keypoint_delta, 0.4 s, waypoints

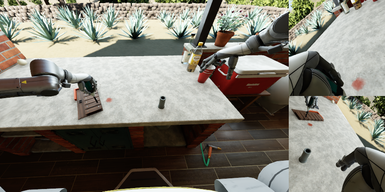R 357 272 421, 0 100 0, -79 0 61, 104, tips 9 -10 133, 26 112 135, 7 112 136, -11 43 71. L -326 406 437, 2 100 6, -49 6 -87, 21, tips 16 -32 133, 25 -64 134, 6 -74 135, -12 -65 130. Base. Camera 553, 0 72 69, 100 0 0

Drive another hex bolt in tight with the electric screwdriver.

R500500500496500503504500497t500500501i500500500m500500500r500500499 L500505499508499512493500487t491476491i500503499m500518492r501505498 B500500500
